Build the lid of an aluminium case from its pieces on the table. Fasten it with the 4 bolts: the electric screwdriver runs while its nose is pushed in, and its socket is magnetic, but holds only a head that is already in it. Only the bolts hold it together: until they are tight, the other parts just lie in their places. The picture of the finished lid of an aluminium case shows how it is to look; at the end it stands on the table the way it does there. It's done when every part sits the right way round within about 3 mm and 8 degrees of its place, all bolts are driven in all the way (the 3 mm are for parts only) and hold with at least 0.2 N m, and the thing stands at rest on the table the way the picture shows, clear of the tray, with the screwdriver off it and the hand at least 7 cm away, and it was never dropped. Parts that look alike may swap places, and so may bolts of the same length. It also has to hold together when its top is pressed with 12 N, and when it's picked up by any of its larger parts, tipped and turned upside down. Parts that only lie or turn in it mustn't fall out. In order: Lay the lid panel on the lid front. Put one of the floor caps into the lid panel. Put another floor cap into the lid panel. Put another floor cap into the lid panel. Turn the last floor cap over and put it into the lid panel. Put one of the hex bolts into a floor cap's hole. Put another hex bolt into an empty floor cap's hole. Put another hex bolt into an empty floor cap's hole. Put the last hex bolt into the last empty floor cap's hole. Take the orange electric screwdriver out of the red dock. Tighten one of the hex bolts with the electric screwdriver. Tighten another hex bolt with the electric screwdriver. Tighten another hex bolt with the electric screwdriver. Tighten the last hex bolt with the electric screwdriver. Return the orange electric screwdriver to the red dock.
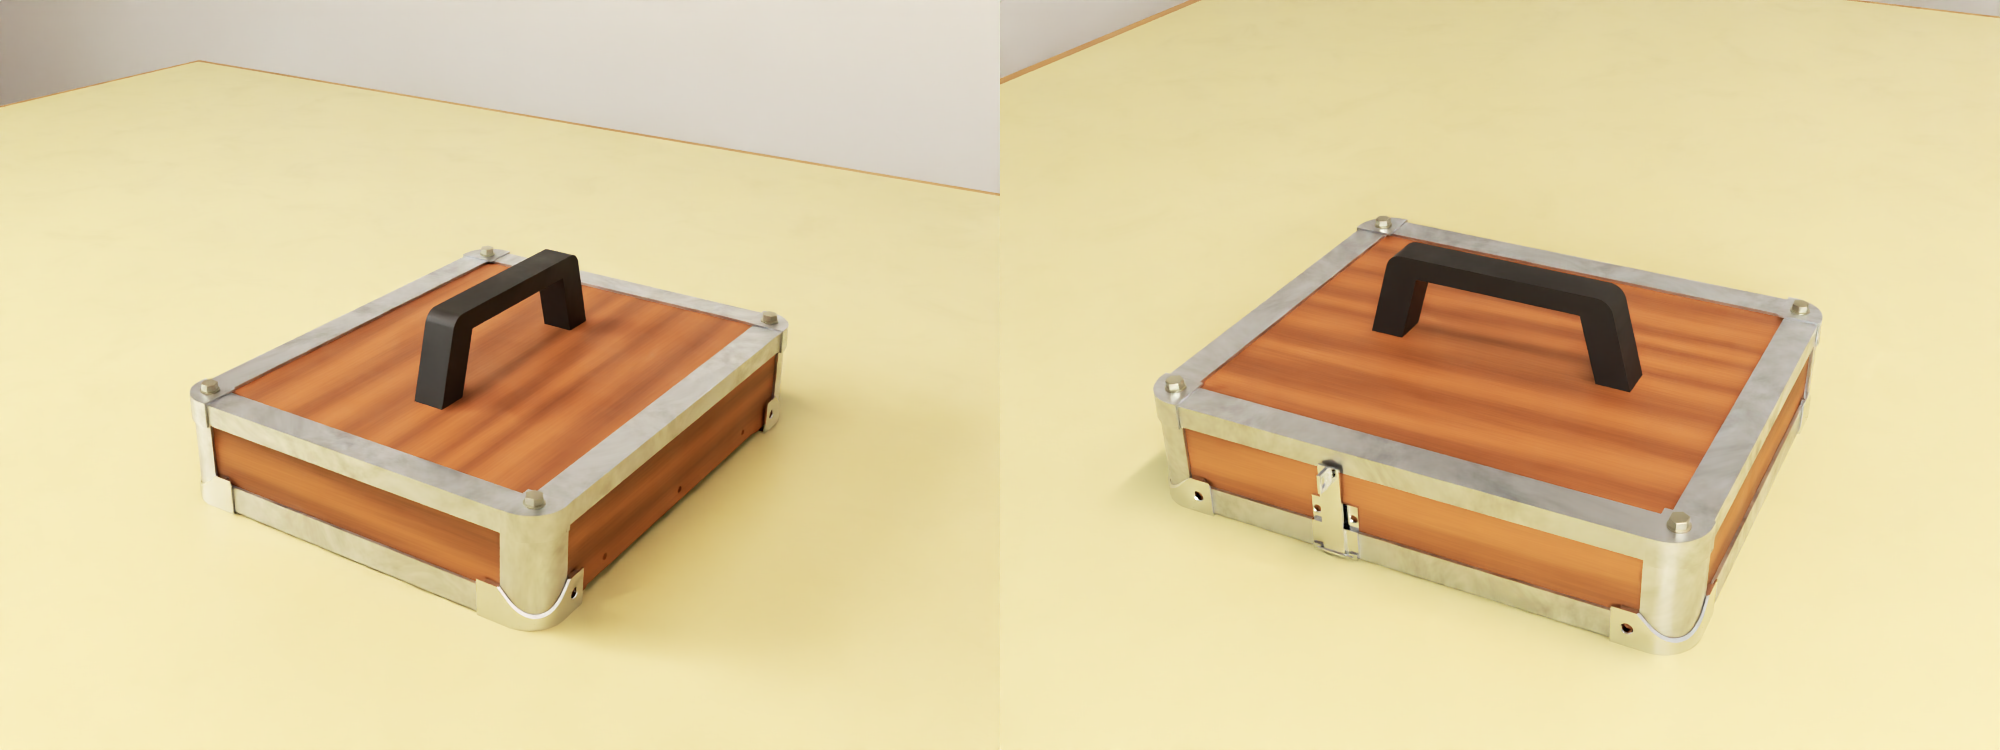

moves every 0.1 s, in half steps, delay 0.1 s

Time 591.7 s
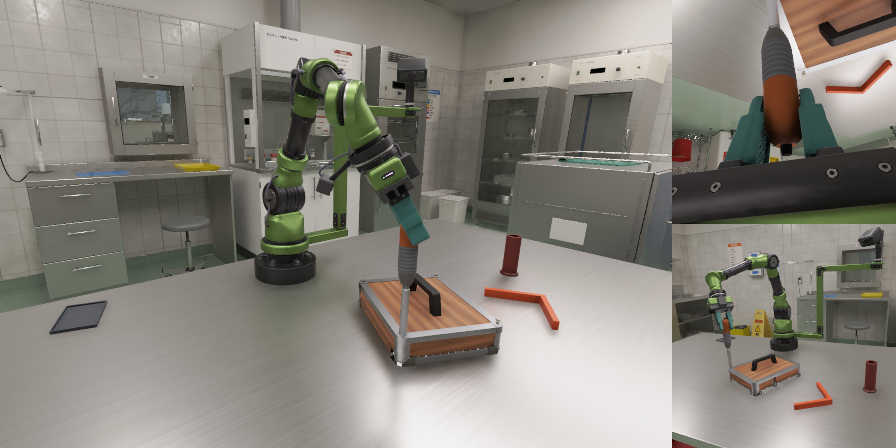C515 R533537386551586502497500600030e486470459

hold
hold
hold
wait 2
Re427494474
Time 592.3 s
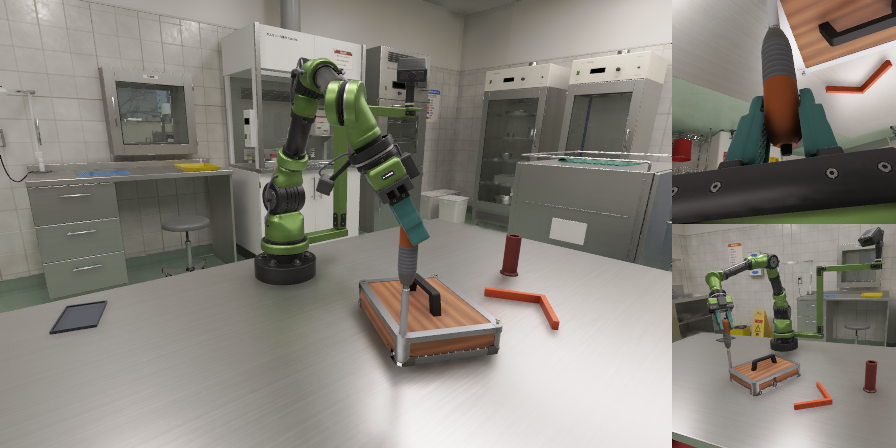C515 R533537386551586502498500600030e486470459

hold
hold
hold
hold
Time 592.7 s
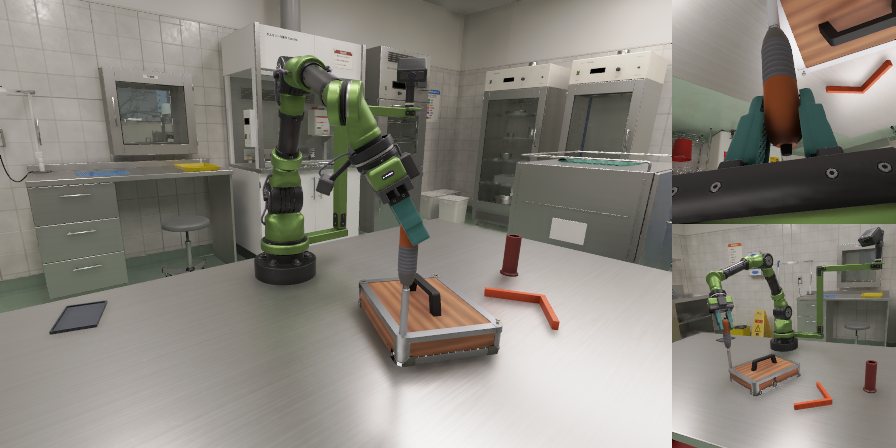C515 R533537386551586501498500600030e477469456

hold
R500512500
R500508500500498500500
R500502500500494500500
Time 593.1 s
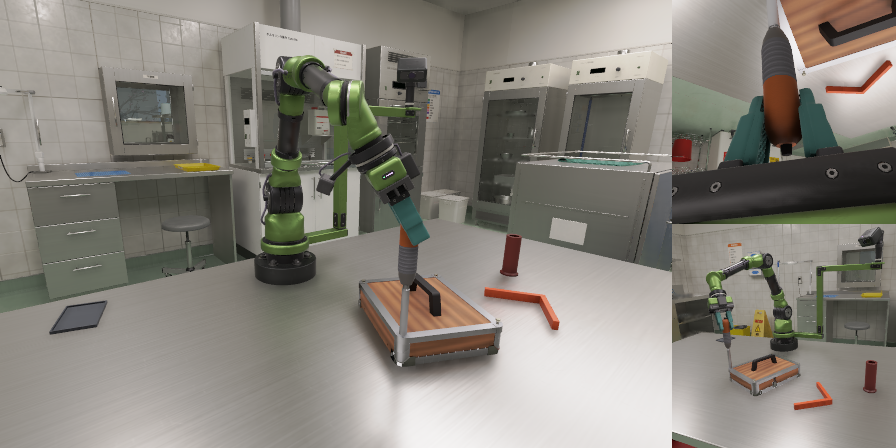C515 R533537386551586502497500600030e477469456

R500498500
R500498500
R500498500
R500496500
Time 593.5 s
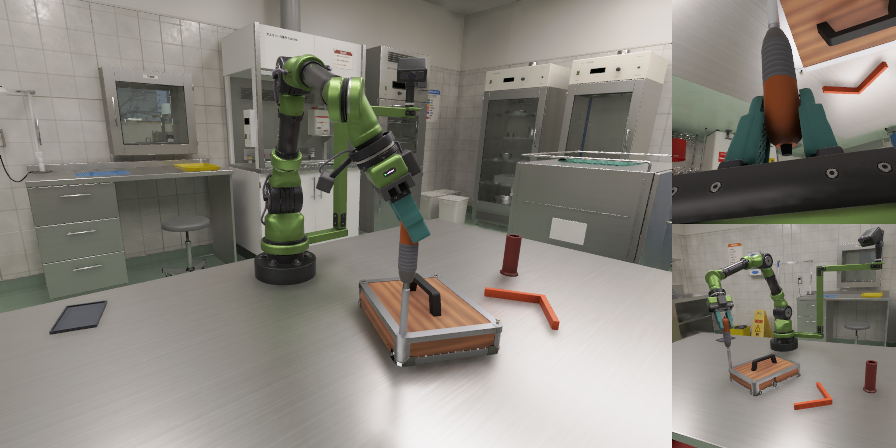C515 R533536386550586503495500600030e477469455

R500494500
R500492500
R500488500
R500490500
R500494500
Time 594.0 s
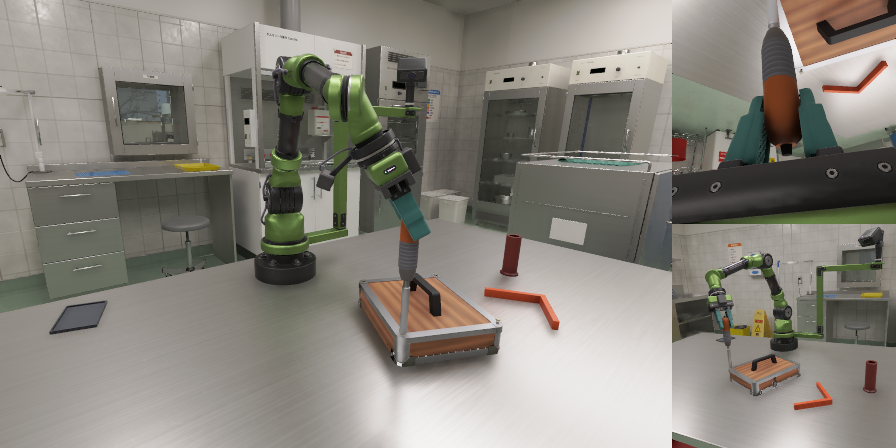C515 R533535386551586503495500600030e477469456

hold
hold
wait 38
R500490500
R502478500
